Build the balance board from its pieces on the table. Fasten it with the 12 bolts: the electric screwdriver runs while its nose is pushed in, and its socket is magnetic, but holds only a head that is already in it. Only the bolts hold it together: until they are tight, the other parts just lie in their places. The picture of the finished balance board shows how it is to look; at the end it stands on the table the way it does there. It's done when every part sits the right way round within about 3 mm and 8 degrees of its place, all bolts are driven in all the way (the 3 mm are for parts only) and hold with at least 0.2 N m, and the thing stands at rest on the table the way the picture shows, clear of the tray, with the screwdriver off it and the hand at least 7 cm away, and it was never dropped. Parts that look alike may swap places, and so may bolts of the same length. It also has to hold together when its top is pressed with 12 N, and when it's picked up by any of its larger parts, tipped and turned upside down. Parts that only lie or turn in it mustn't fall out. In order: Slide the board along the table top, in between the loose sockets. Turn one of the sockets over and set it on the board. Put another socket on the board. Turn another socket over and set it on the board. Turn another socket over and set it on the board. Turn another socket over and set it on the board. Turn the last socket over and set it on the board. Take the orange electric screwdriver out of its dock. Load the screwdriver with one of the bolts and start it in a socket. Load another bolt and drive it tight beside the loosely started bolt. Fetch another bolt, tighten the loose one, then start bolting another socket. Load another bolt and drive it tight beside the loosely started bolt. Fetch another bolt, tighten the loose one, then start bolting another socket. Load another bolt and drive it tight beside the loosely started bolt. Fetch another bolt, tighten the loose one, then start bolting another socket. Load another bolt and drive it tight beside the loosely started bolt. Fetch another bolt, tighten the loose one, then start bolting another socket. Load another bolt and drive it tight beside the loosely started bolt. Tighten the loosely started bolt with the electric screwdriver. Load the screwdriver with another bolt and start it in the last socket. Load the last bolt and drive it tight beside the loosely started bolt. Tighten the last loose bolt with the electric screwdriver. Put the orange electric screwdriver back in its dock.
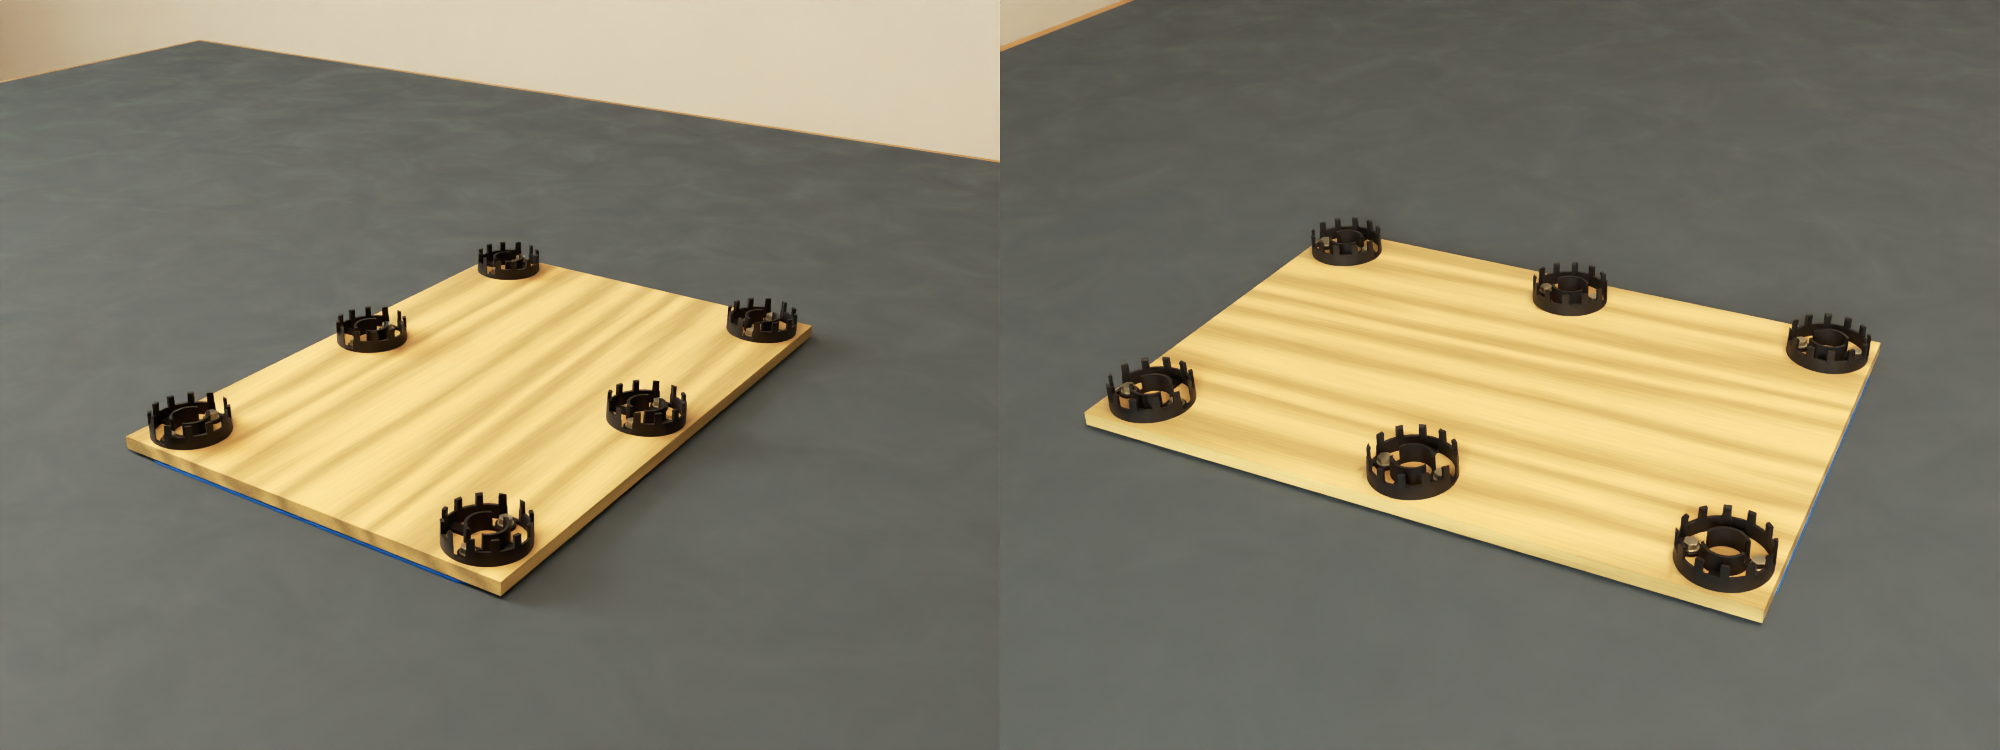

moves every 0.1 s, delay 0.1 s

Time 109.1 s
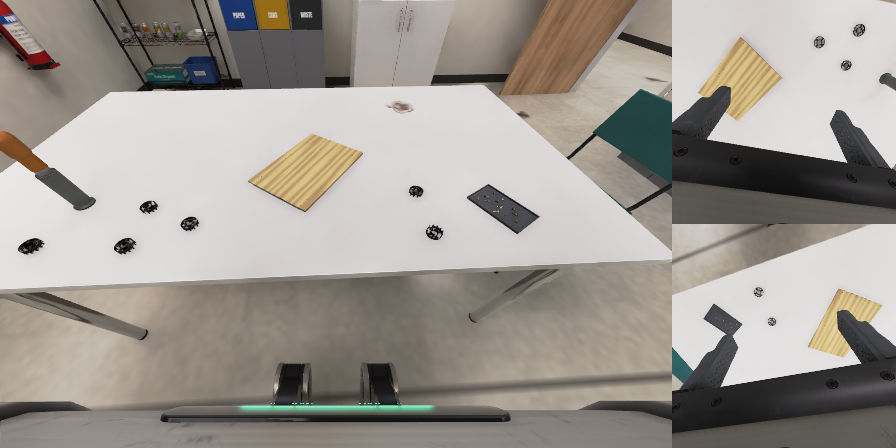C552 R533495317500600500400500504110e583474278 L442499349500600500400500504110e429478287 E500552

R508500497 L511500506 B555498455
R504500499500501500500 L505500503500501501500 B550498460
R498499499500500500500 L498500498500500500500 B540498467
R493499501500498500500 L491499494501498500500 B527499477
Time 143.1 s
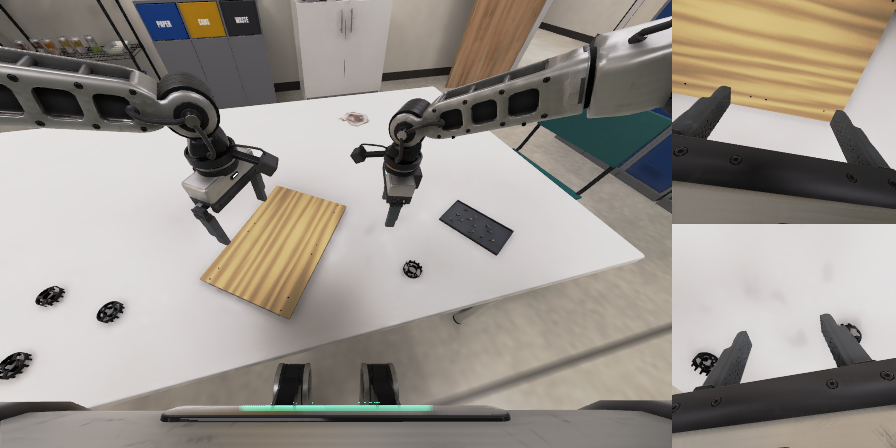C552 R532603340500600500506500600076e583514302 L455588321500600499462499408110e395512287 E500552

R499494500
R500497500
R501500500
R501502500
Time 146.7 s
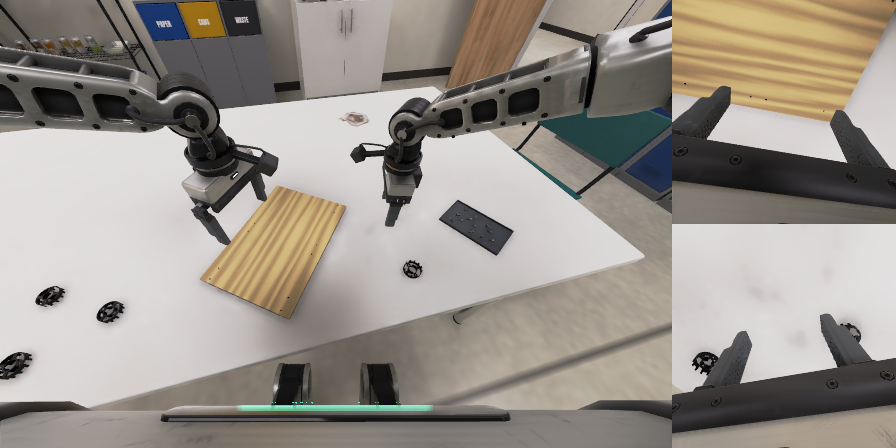C552 R532603340500600500506500600076e583513301 L455588321500600499462499408110e395512287 E500552

R500495500
hold
R500501500
R500504500
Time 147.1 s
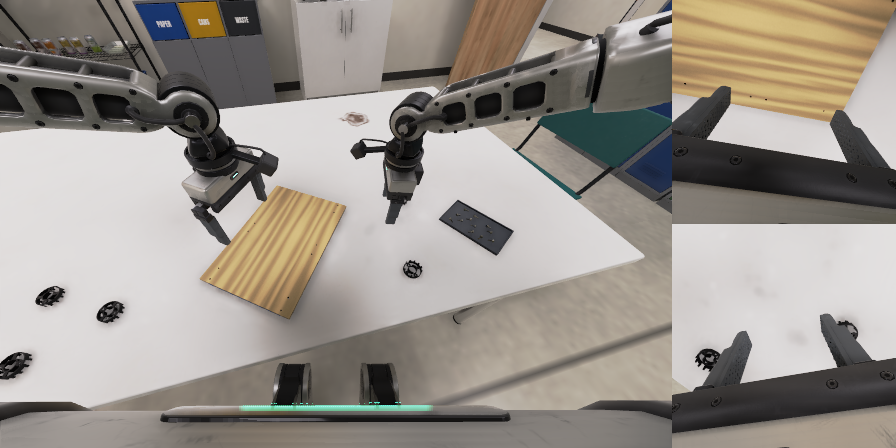C552 R532601340500600500506500600076e583513301 L455588321500600499462499408110e395512287 E500552

R500506500
R500506500
hold
hold
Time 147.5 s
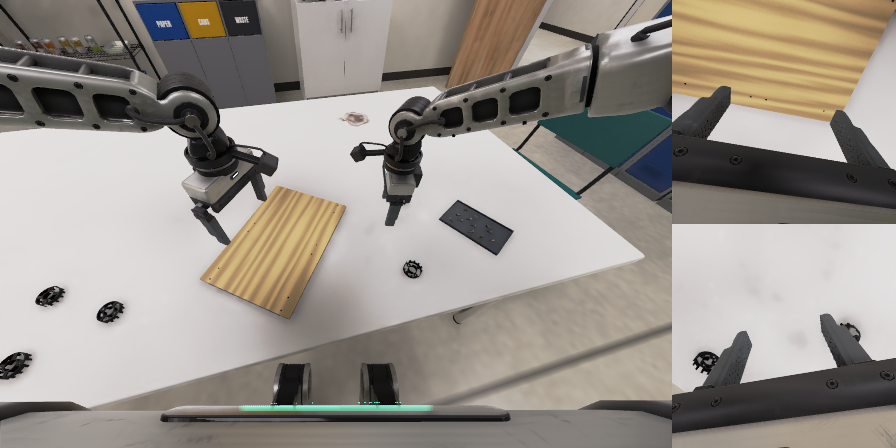C552 R532603340500600500506500600076e583514302 L455588321500600499462499408110e395512287 E500552

hold
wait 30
R500499500
R500496500
R500493500
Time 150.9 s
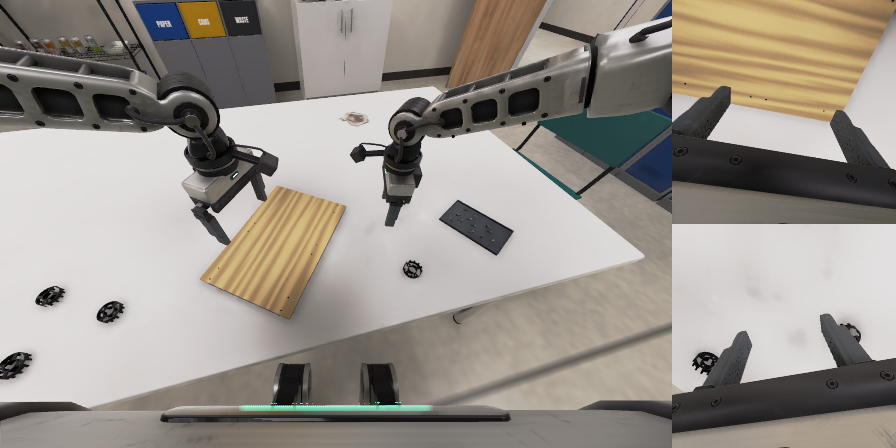C552 R532603340500600500506500600076e583514302 L455588321500600499462499408110e395512287 E500552

R500494500
hold
R501501501
R501503501
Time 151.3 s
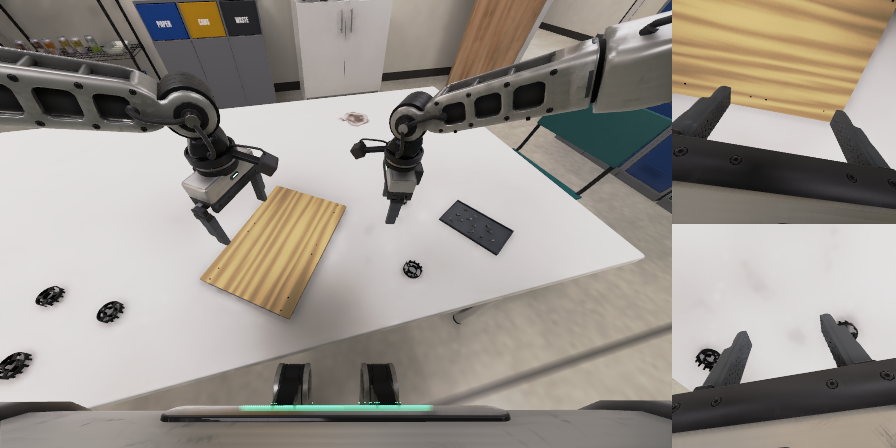C552 R532601340500600500506500600076e583513301 L455588321500600499462499408110e395512287 E500552

R500506500
R500506500
R500504500
R500501500
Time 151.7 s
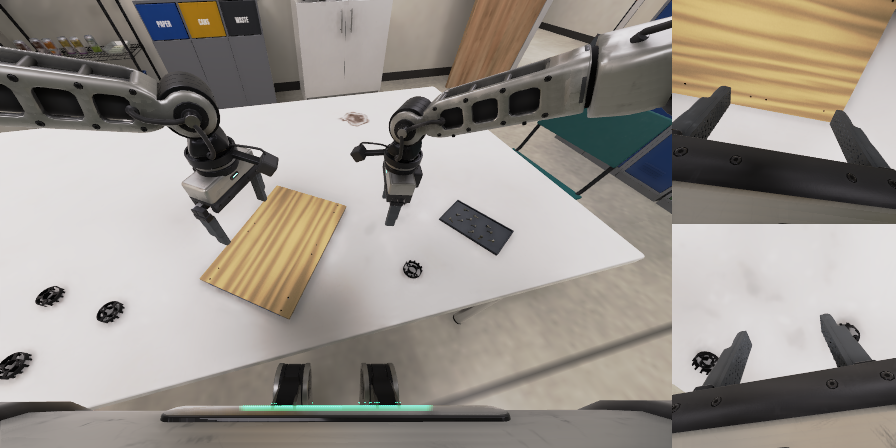C552 R532603340500600500506500600076e583514302 L455588321500600499462499408110e395512287 E500552

hold
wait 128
R502499502500501500500
R504497506500502500500 L501500500
R508495513500503500500
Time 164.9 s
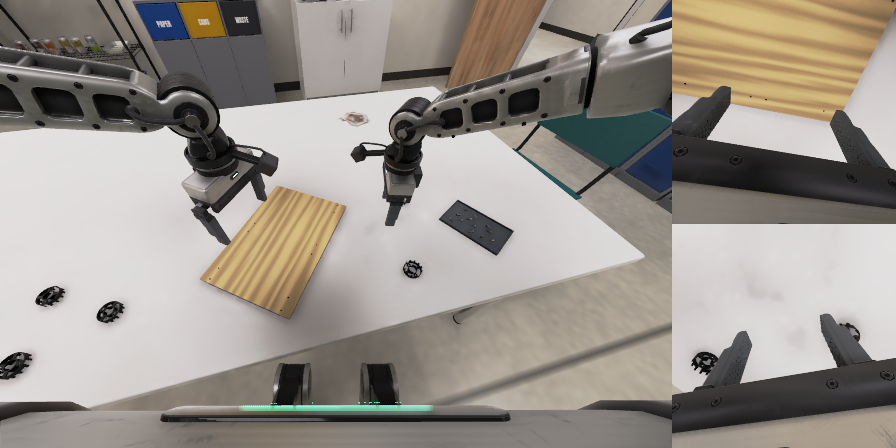C552 R532603341500600500507500600076e583514302 L455588321500600499462499408110e396512287 E500552

R513494520500504500500 L502500500
R517495527500505500500
R519496531500506499500
R518499530501505499500
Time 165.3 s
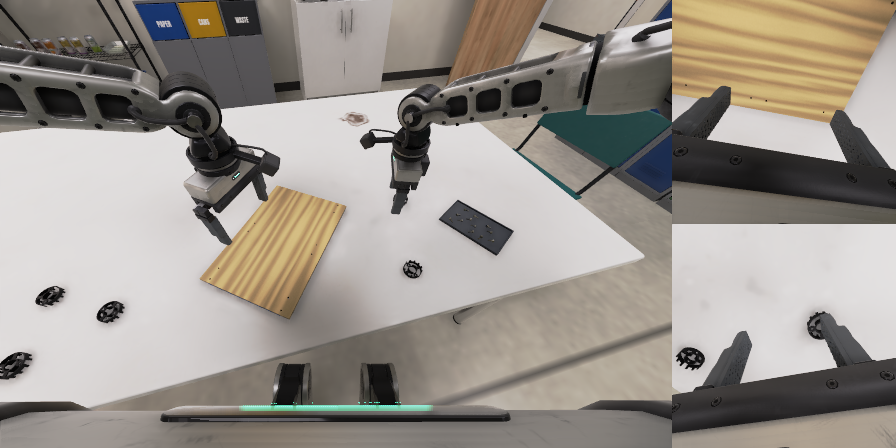C552 R538601349500600500512500599076e583516302 L455588321500600499462499408110e396512287 E500552

R515504524501504500500
R510507516500503500500
R504507508
R501505503
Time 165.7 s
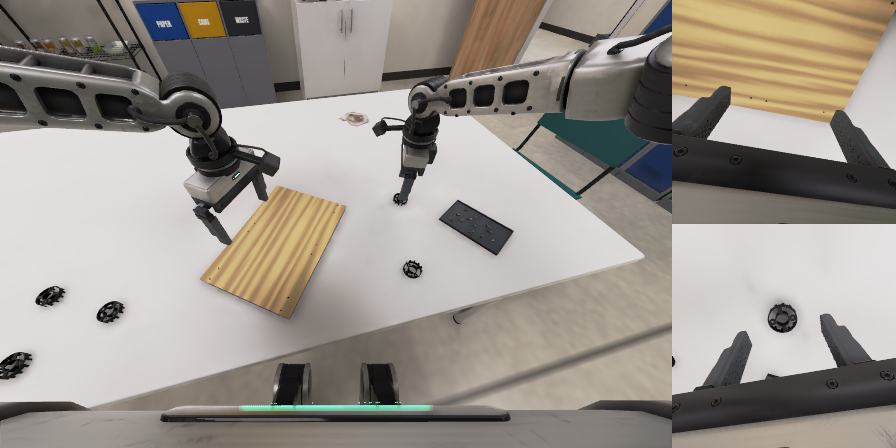C552 R544602360501600500519500598076e580521304 L455588321500600499462499408110e396512287 E500552

hold
hold
hold
hold
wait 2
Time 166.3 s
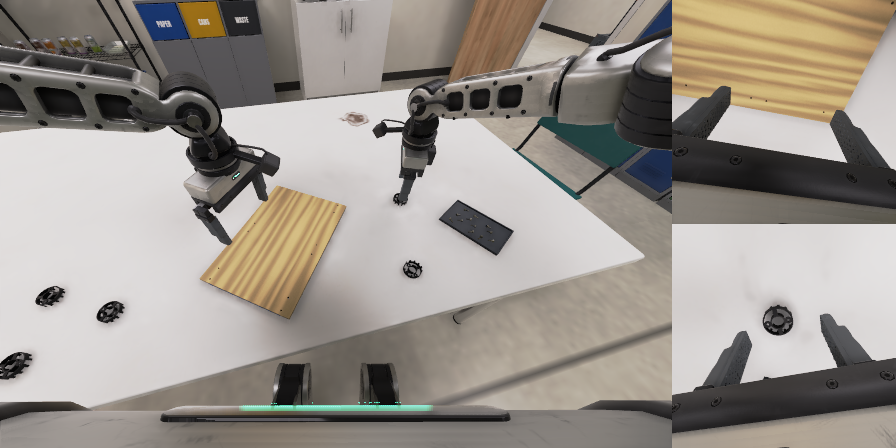C552 R545603360501600500519499598076e580521304 L455588321500600499462499408110e396512287 E500552

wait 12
R500500500500500500495
R500502499
R500506497500500500489
R500511496
R500515496500500501493
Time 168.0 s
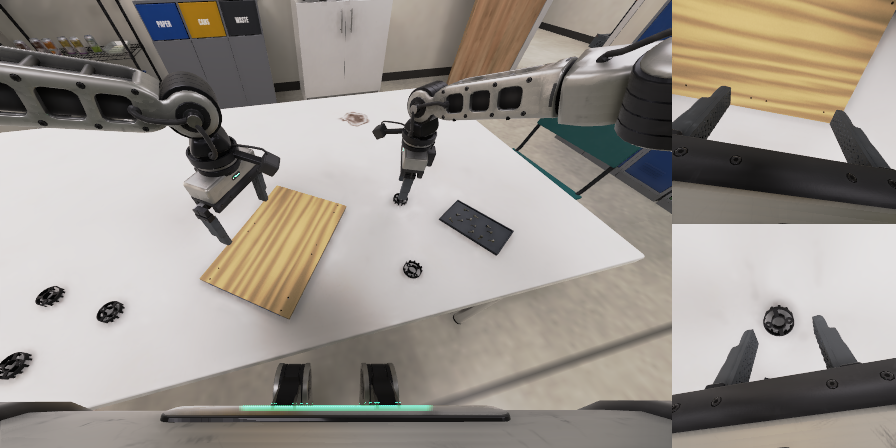C552 R545604359501600500519499598061e581522304 L455588321500600499462499408110e396512287 E500552

R501517497
R501516497
R500511499
R499506500
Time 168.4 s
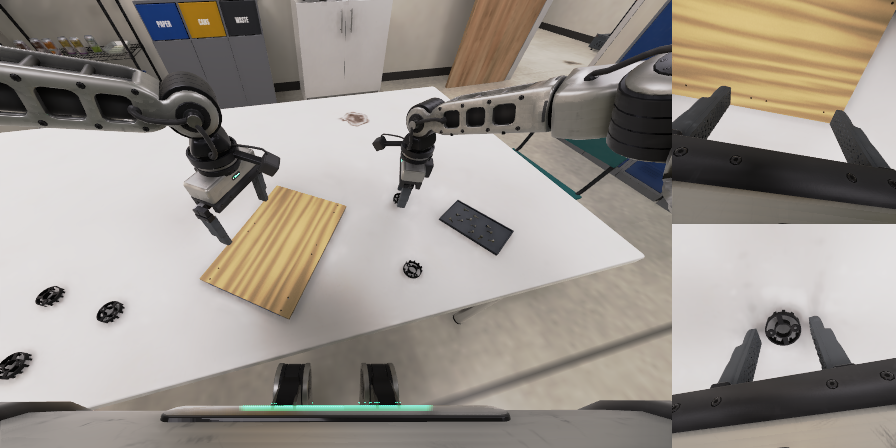C552 R545611358500600500519500598054e581525304 L455588321500600499462499408110e396512287 E500552

R500503500
hold
hold
R500500500500500500473
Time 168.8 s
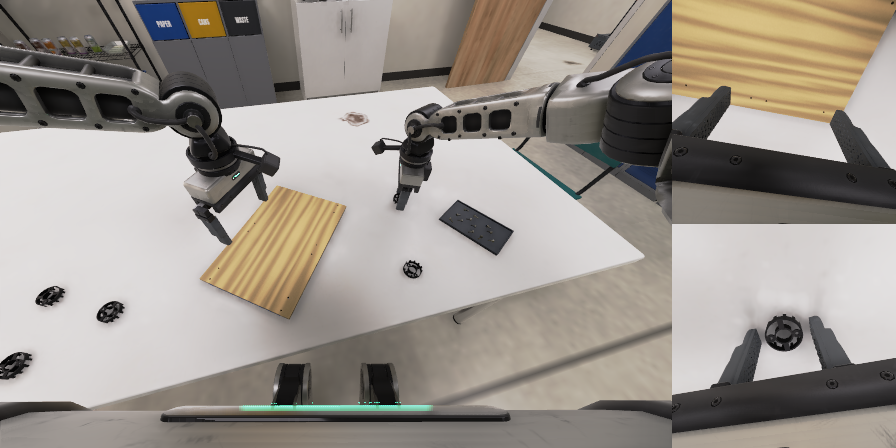C552 R545613358500600500519500598054e581526304 L455588321500600499462499408110e396512287 E500552

hold
hold
hold
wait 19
R500498500 L501499500500497498500e499497498
